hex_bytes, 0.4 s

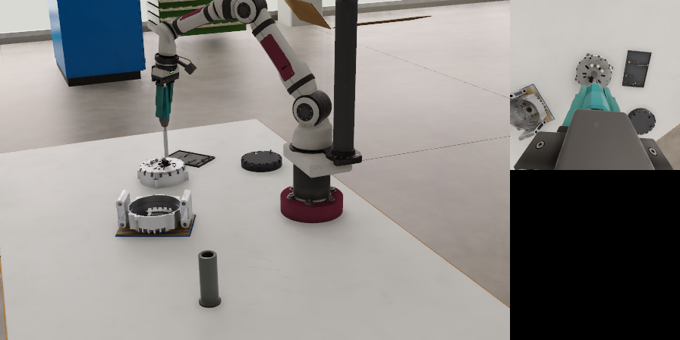R -285 584 1992, -14 99 8, 50 1 86, 31. Camera 1561, -1 36 93, 100 2 0

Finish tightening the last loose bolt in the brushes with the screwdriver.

7B480385B8017ED81CBD4
